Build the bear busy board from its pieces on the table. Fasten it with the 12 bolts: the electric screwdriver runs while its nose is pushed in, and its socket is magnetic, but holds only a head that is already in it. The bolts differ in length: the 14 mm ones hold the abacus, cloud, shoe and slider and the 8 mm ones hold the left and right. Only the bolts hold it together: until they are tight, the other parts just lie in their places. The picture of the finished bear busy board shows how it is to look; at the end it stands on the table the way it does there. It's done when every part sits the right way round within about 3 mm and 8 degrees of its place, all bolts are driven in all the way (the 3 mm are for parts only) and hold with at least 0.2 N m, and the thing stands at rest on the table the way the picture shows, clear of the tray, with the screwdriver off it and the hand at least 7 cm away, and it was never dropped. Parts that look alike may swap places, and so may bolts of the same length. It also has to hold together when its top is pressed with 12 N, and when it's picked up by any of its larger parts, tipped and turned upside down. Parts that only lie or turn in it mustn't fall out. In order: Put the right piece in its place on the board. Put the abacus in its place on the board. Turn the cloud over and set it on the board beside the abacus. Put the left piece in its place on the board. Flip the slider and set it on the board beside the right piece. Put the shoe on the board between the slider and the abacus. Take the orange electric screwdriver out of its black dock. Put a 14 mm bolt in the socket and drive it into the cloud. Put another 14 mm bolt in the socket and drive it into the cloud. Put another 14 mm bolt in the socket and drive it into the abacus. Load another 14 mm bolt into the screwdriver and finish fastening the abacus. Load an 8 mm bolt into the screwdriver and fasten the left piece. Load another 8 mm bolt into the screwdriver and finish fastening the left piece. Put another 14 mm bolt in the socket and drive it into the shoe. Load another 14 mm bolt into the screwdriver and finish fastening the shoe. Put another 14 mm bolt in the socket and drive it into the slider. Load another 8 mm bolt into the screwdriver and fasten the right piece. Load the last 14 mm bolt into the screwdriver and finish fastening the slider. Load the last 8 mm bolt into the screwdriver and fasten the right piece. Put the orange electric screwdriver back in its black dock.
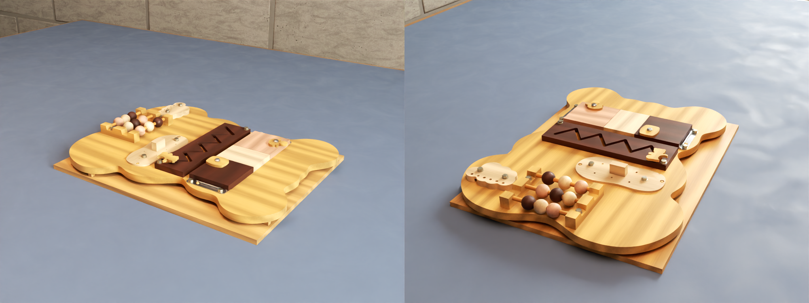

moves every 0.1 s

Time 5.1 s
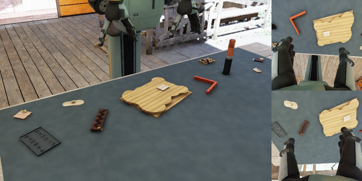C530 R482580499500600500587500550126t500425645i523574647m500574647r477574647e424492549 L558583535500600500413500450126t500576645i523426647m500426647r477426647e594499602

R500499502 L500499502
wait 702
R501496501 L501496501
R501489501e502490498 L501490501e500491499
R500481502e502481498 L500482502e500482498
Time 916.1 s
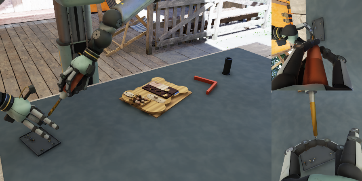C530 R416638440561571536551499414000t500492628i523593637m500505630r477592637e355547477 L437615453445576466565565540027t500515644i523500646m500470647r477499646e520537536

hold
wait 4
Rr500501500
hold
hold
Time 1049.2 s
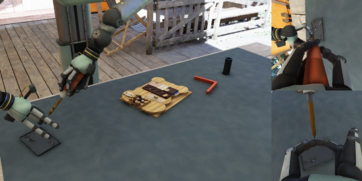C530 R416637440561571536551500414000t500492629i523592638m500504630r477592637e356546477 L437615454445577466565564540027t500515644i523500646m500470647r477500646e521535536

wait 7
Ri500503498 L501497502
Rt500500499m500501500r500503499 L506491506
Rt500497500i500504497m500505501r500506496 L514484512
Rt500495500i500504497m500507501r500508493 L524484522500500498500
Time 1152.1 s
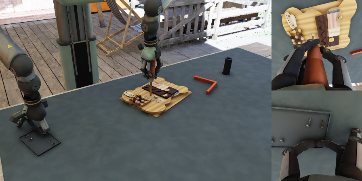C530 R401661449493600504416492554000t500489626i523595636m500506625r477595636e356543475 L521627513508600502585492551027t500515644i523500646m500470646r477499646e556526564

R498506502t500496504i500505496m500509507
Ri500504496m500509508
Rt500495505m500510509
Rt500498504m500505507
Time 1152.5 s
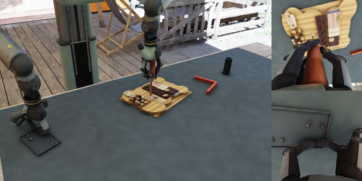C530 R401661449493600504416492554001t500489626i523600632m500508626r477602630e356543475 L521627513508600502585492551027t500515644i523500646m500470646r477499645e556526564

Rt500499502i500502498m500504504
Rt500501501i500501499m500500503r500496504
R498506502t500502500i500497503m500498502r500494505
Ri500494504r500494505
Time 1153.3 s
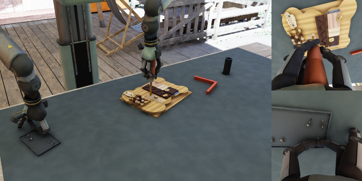C530 R401661449493600504416492554000t500491626i523590639m500505625r477593638e356543475 L521627513508600502585492551027t500515644i523500646m500470646r477499645e556526564

Ri500494504
Ri500493504r500496502
Ri500496503r500495503
R498506502r500494503
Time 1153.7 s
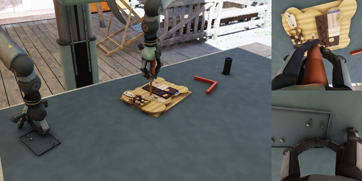C530 R401661449493600504416491554000t500491626i523588640m500505625r477589640e356543475 L521627513508600502585492551027t500515644i523500646m500470646r477499646e556526564

Rr500494504
Ri500500499
Rr500494503
Rr500497502
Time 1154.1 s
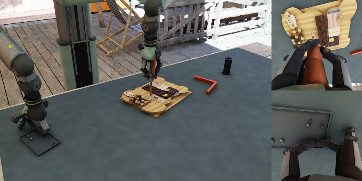C530 R401661449492600505416491554000t500491626i523587641m500505625r477587641e357543475 L521627513508600502585492551027t500515644i523500646m500470646r477499646e556526564

hold
Rr500496502
Rr500498501
hold
Rr500496502
hold
Rr500495503
Rr500494503
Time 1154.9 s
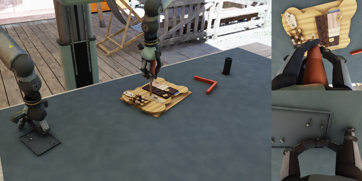C530 R401661449492600505416491554000t500491626i523587641m500505625r477587641e357543475 L521627513508600502585492551027t500515644i523500646m500470646r477499646e556526564

hold
Rr500495503
Rr500494503
hold
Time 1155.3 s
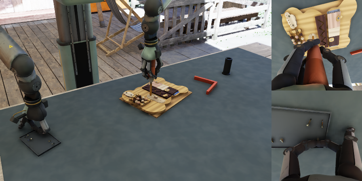C530 R401661449492600505416491554000t500491626i523587641m500505625r477586641e357543475 L521627513508600502585492551027t500515644i523500646m500470646r477499646e556526564

Rr500495503
Rr500494503
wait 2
Rt500502501r500494503
Rr500493504
Rm500500502
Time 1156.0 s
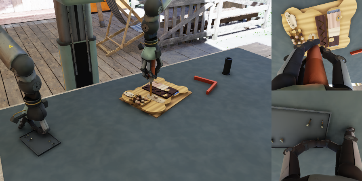C530 R401661449492600505416491554000t500491626i523587641m500505625r477586641e357543475 L521627513508600502585492551027t500515644i523500646m500470646r477499646e556526564

hold
R498506502r500494503
Rr500495503
hold
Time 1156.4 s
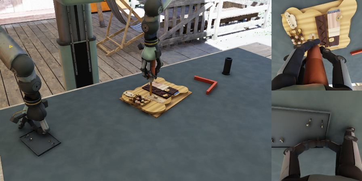C530 R401661449492600505416491554000t500491626i523587641m500505625r477586641e357543475 L521627513508600502585492551027t500515644i523500646m500470646r477499646e556526564

Rm500499502
Rr500496502
Rt500501500
hold
Rr500495503
hold
hold
Rr500496502
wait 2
Rr500495502
hold
Rr500494503
Rr500493504
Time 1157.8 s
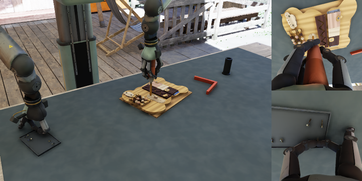C530 R401661449492600505416491554000t500491626i523587642m500505625r477586641e357543475 L521627513508600502585492551027t500515644i523500646m500470646r477499646e556526564

hold
hold
Rr500494503
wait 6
Re488531519
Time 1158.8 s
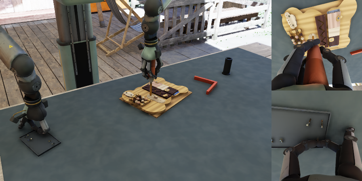C530 R401661449492600505416490554000t500491626i523586642m500505625r477585642e357543475 L521627513508600502585492551027t500515644i523500646m500470646r477499646e556526564

hold
hold
R498504501r500494503
R498501501r500494503
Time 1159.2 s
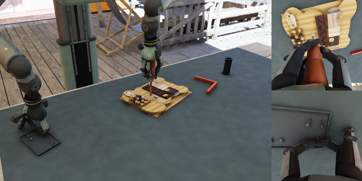C530 R401661449492600505416490554000t500491627i523586642m500505626r477585642e354550479 L521627513508600502585492551027t500515644i523500646m500470646r477499646e556526564

R498498501t500502500r500494503
R499494501m500499501r500494503
R500489500t500503499m500498500
R500484500t500503499
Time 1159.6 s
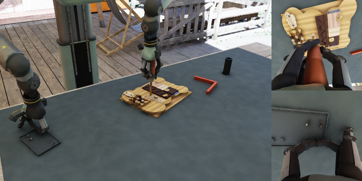C530 R400658449492600505416491554000t500491628i523584643m500506628r477579644e352548479 L521627513508600503585492551027t500515644i523500646m500470646r477499645e556526564

R501486500m500497500
hold
Rt500503499m500497499r500499500
Rm500497499
hold
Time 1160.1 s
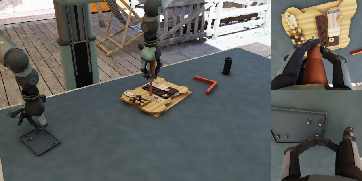C530 R400655449493600505416491554000t500492628i523584643m500506629r477577645e351547479 L521627513508600503585492551027t500515644i523500646m500470646r477499645e556526564

Rt500504498m500496499
hold
hold
Rm500496498
R500499501
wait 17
Ri500505497r500501500
Rt500501499i500507496m500499500r500508497
Rt500497500i500514490m500503501r500514492
Rt500495501i500516488m500506502r500518488
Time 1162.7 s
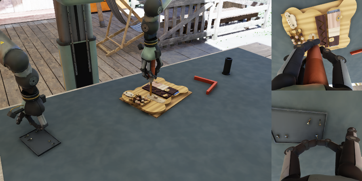C530 R400655449493600505416491554000t500491629i523590639m500506629r477584642e351547479 L521627513508600503585492551027t500515644i523500646m500470646r477499645e556526564

Rt500495500r500517488
Rm500504501r500513490
Rt500498500i500503497
hold
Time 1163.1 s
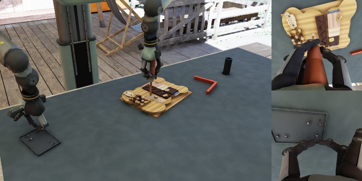C530 R400655449493600505416491554007t500487629i523602630m500511631r477601630e351547479 L521627513508600503585492551027t500515644i523500646m500470646r477499645e556526564

hold
hold
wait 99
R500501501
R500505501
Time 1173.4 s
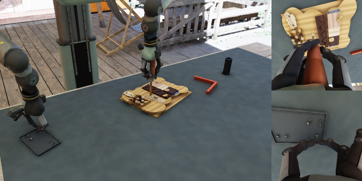C530 R400655449493600505416491554007t500487629i523602629m500512631r477602629e351547479 L521627513508600503585492551027t500515644i523500646m500470646r477499645e556526564

R500505501
hold
R500500501499500500500
hold
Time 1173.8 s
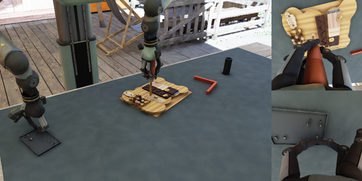C530 R400657449493600504416492554007t500487629i523602629m500512631r477602629e351548479 L521627513508600503585492551027t500515644i523500646m500470646r477499645e556526564

hold
hold
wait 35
R501501501500501500500
R501505501
